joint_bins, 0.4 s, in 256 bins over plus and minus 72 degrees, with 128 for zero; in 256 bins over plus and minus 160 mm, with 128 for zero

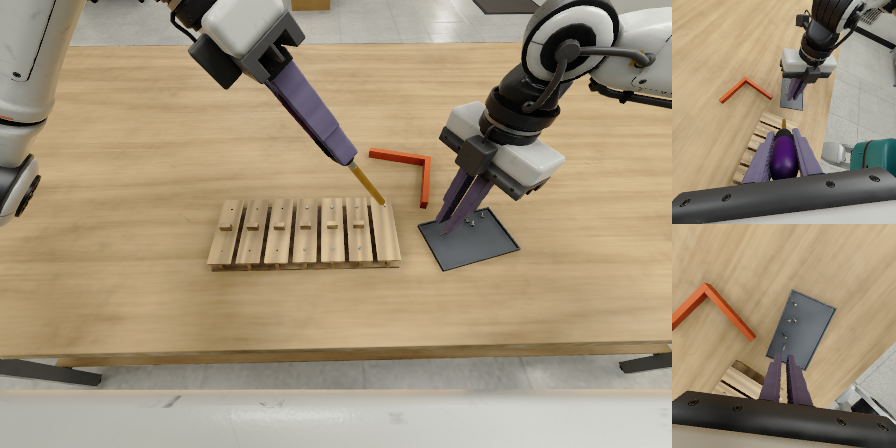R joints 98 49 -94 114 -81 88 125, 404 -184 56, -4 7 -100, -87 -49 0, 10. L joints 76 25 -45 107 95 -98 22, 405 0 204, 0 -55 -84, -85 -44 29, 31. Torso joints 216. Base. Camera 142 0 415, 58 0 -82, 0 -100 0

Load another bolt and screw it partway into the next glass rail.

127 128 127 128 127 127 128 20 128 128 128 128 128 128 128 0 128 128 128 128
